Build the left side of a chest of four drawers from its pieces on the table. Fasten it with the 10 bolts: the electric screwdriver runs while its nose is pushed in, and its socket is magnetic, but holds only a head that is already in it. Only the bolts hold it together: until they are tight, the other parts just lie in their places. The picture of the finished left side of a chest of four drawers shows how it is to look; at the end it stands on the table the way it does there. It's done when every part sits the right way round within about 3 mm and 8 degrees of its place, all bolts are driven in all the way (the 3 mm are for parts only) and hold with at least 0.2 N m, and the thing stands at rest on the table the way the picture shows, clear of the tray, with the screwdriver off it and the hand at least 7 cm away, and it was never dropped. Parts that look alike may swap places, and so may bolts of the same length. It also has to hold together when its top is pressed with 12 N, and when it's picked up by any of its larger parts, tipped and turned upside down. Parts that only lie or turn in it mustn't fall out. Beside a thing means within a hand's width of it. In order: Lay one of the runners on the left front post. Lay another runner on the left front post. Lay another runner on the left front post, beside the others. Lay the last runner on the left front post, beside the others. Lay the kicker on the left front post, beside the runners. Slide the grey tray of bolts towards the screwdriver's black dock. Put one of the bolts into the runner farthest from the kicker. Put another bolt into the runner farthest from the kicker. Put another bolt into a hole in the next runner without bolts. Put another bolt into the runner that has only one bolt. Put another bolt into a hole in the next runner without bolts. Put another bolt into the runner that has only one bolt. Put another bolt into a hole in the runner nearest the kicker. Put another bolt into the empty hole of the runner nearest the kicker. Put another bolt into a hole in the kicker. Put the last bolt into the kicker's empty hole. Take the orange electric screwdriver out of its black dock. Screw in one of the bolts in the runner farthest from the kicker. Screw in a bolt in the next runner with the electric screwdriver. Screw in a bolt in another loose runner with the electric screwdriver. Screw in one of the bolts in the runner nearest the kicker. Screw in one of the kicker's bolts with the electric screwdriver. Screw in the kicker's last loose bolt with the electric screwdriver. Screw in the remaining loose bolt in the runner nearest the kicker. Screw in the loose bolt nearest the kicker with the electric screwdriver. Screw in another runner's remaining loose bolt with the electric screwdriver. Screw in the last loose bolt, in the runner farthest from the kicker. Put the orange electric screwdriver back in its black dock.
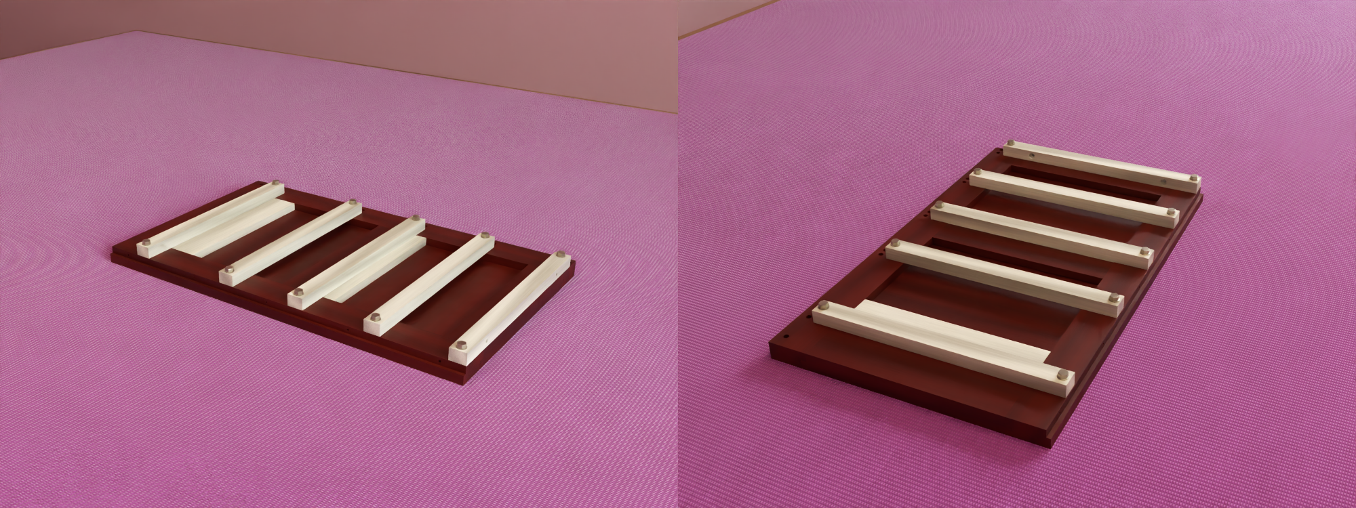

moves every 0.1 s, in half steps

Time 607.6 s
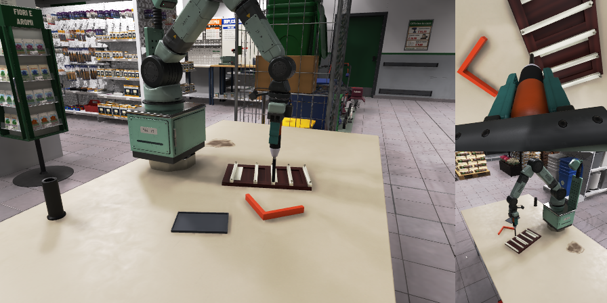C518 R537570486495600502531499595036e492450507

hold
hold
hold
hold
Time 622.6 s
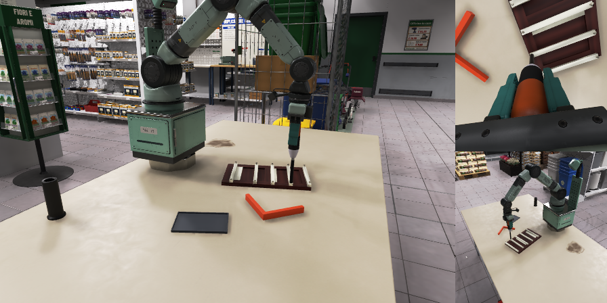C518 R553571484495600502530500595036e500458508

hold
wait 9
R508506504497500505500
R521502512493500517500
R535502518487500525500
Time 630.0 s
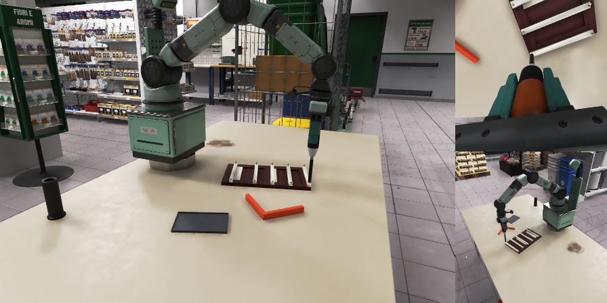C518 R568569481494600503531499595036e507467507

R500506500
R500508500
hold
R500508500
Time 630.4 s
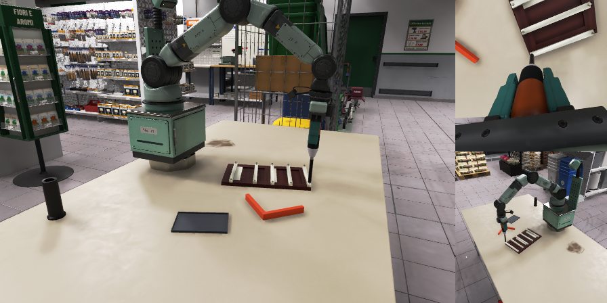C518 R568569481494600503531499595036e507467507

hold
hold
R500508500
hold
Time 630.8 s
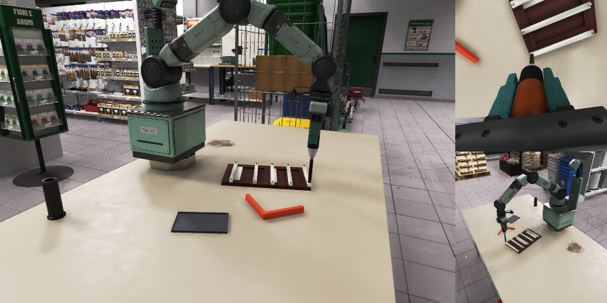C518 R568569481494600503531499595036e507467507

hold
R500508500
hold
hold
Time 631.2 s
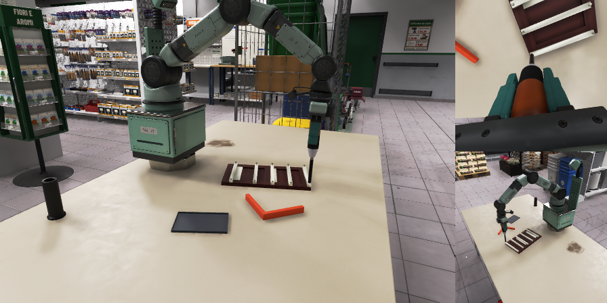C518 R568569481494600503531499595036e508467507

R500508500
hold
hold
R497508499
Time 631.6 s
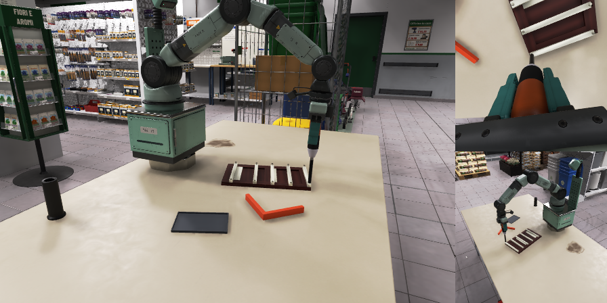C518 R568569481494600503531499595036e508467507

hold
R500508500
R500508500
hold
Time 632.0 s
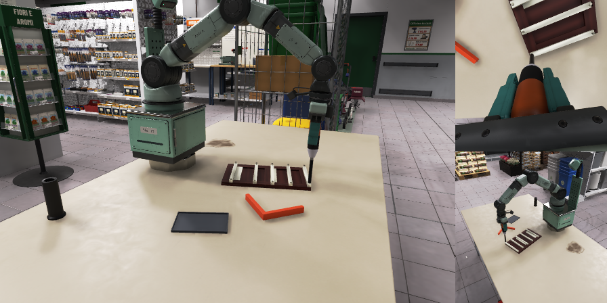C518 R568570481494600503531499595036e508467507

hold
R500510500
hold
R500508500
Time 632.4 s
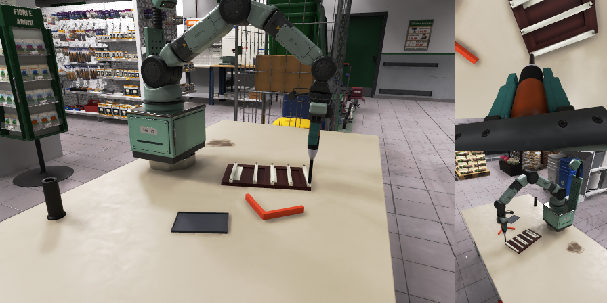C518 R568570481494600503531499595036e508467507

hold
hold
hold
hold
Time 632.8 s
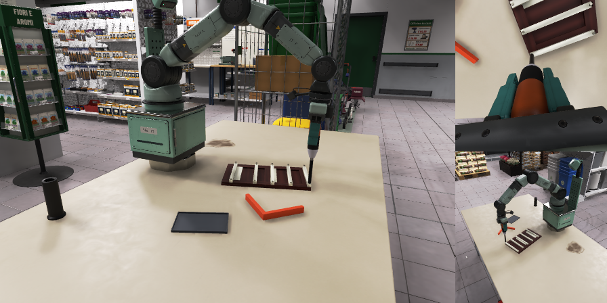C518 R568570481494600503531499595036e508467507

R500510500
hold
R500508500
hold
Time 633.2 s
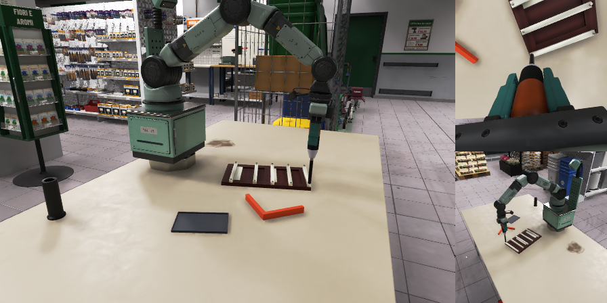C518 R568570481494600503531499595036e508468507

hold
hold
hold
R500510500
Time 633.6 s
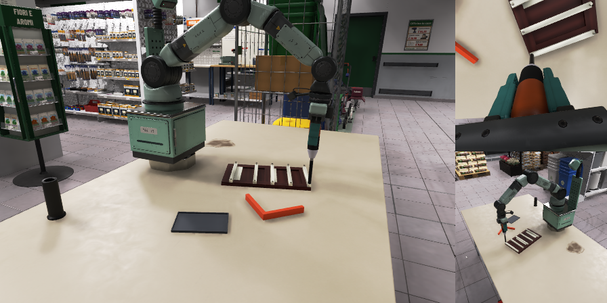C518 R568570481494600503531499595036e508468507

hold
R500508500
hold
hold
